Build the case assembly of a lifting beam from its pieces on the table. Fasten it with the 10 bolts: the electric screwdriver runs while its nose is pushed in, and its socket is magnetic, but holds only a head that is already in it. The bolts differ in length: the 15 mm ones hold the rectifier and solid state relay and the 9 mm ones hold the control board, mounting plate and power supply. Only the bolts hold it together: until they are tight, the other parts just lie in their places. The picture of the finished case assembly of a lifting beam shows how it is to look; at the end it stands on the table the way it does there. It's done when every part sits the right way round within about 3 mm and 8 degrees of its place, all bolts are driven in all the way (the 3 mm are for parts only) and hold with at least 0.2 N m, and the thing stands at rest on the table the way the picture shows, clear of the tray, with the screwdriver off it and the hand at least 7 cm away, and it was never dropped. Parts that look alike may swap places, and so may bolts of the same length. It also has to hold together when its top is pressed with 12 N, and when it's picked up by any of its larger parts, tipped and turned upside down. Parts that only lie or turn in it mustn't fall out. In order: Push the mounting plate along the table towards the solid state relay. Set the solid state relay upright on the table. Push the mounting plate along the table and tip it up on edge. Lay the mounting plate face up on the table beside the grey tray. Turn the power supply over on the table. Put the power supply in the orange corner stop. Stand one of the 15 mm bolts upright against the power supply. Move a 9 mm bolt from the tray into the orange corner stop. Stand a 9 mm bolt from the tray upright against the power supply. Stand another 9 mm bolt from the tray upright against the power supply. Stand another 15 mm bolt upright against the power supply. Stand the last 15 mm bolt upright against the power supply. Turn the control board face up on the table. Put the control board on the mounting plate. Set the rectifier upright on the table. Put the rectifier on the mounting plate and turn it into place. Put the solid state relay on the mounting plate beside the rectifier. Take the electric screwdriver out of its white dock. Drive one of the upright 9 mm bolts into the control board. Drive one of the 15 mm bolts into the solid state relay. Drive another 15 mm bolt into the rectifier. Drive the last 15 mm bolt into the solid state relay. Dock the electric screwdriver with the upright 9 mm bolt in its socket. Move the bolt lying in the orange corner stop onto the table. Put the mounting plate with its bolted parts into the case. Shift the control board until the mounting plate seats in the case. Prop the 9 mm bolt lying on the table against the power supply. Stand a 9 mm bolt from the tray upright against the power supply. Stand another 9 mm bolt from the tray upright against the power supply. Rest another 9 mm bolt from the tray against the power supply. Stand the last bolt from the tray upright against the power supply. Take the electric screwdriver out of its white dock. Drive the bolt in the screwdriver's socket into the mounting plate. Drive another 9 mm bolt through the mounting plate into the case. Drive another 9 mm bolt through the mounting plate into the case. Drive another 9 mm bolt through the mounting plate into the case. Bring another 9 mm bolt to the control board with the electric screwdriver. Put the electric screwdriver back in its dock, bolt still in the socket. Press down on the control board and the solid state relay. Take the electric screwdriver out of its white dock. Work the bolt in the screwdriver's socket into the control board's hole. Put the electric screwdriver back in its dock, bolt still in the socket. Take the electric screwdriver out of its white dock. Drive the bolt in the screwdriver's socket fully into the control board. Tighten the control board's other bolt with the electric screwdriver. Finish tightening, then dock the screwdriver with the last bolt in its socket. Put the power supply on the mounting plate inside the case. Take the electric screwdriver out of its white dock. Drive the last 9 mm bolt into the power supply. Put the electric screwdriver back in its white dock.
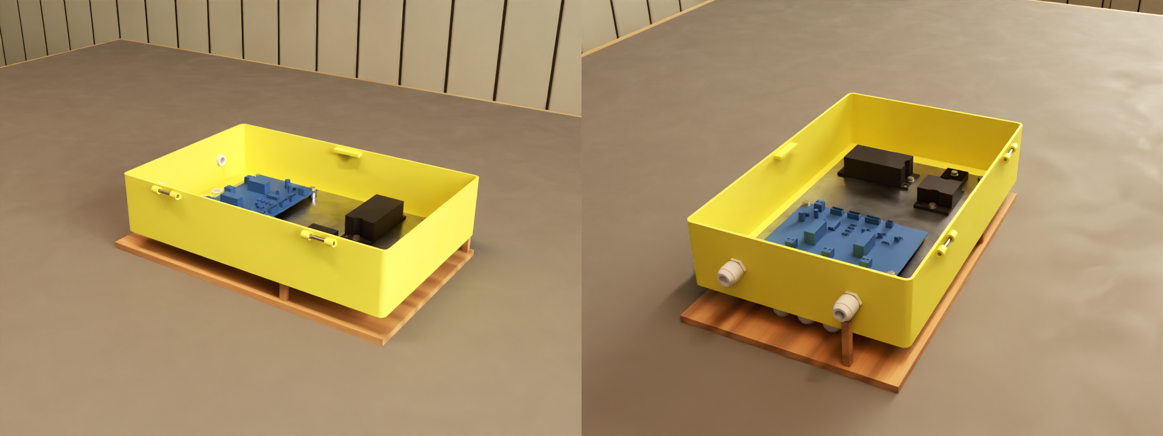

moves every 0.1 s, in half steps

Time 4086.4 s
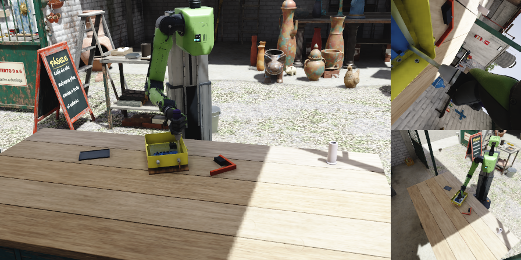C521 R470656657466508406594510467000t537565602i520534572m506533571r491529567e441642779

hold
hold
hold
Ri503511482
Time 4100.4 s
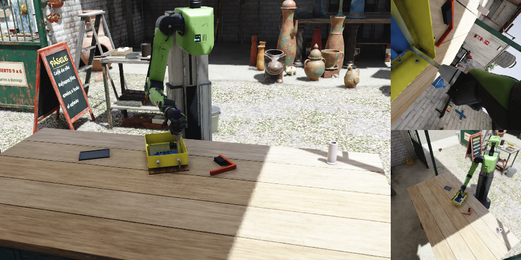C521 R470656657466508406594510467000t537565602i520534573m506533571r491530567e441642779

hold
hold
Rm499512486
hold
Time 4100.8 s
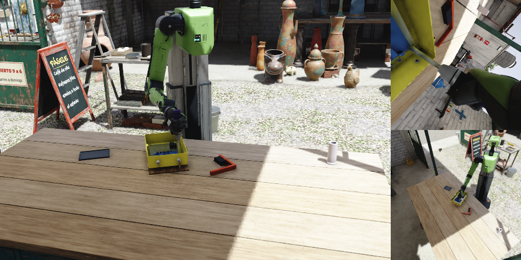C521 R470656657466508406594510467000t537565602i520534573m505533571r491530567e441642779

hold
Rr499513485
hold
Rm500512486
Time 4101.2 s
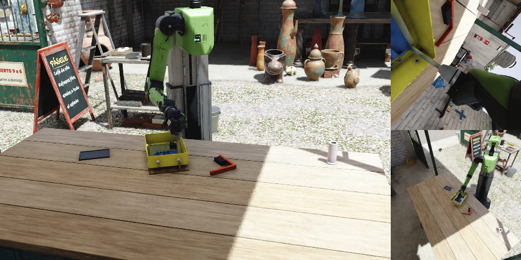C521 R470656657466508406594510467000t537565602i520534573m505533571r491530567e441642779

hold
hold
hold
Ri502511481
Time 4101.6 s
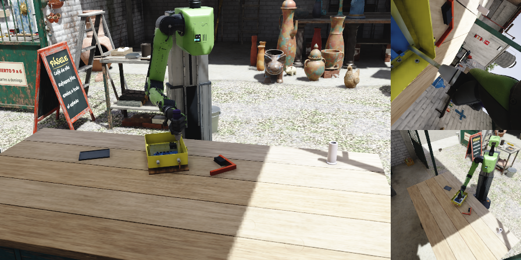C521 R470656657466508406594510467000t537565602i520534573m505533571r491530567e441642779

hold
Rm501512486
hold
hold
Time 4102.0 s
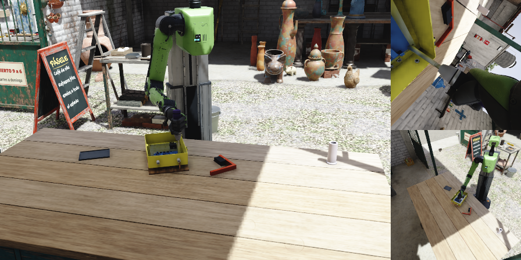C521 R470656657466508406594510467000t537565602i519534572m506533571r491530567e441642779

hold
hold
hold
hold
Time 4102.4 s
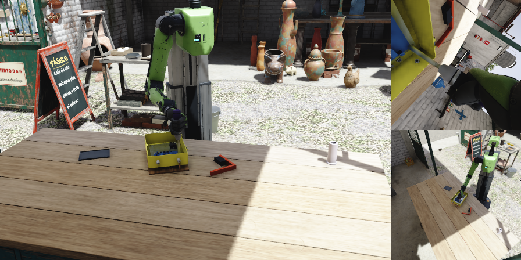C521 R470656657466508406594510467000t537565602i519534572m506533571r491530567e441642779

hold
R502504495
R502506495
R502508495m500512486
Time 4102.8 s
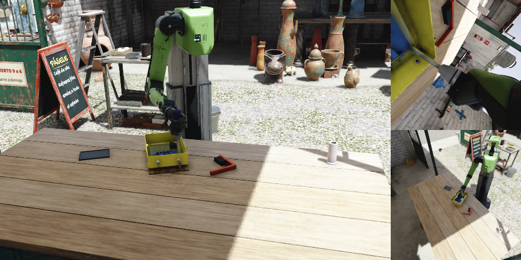C521 R470656657466508406594510467000t537565602i519534572m506533571r491530567e441642779

R502510495
R501512493t496505497
hold
R500510491m500512486
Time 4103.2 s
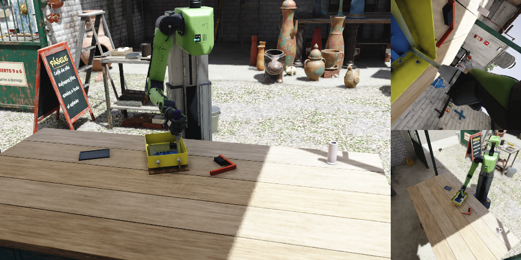C521 R470657658466507406594510467000t536565602i519534573m505533572r491530567e441642780

R499512489t497506497
R499514489r500513484
hold
hold
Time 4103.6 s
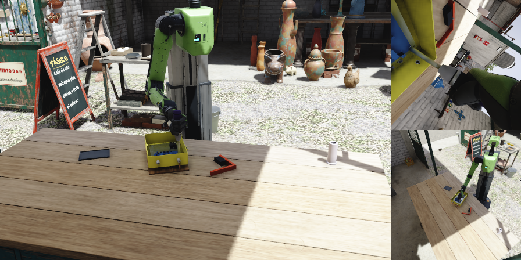C521 R470657658467507406594510467000t536565602i519534573m505533572r491530567e441642780

Ri503511481
hold
hold
R498514487
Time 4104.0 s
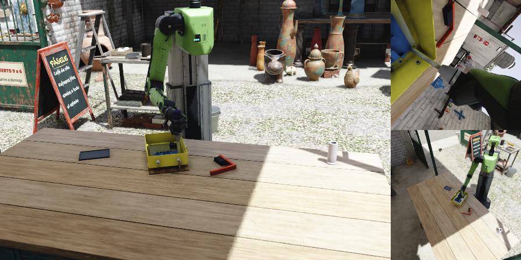C521 R470657658467507406594510467000t536565602i519534573m505533572r491530567e441642780

hold
Rr499513485
R499514489502502499500
R497514493501500497500t498507496
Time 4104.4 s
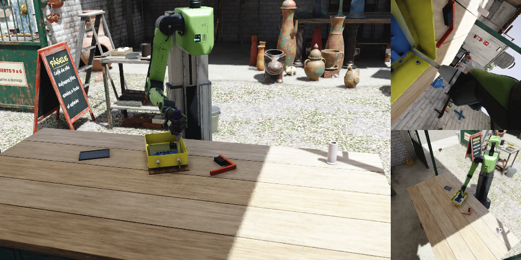C521 R470657658467507406594510468000t536565602i519534573m505533572r491530567e441642780

R496514495498500496500m501512485
R496514495498498496500
R496514497496498497500
R496514500496498497500i504511481
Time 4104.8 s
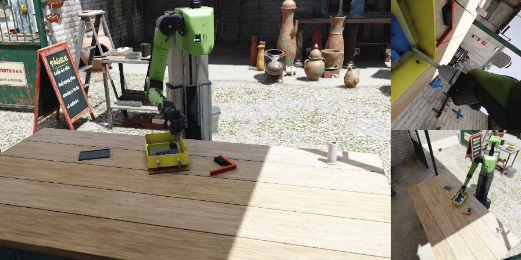C521 R470656659468505405595507468000t537565602i519534573m506533572r491530567e440642781

R495514503496498495500
R495514504493496494500
R495514509493496494500
R494514512493496494500m500512485
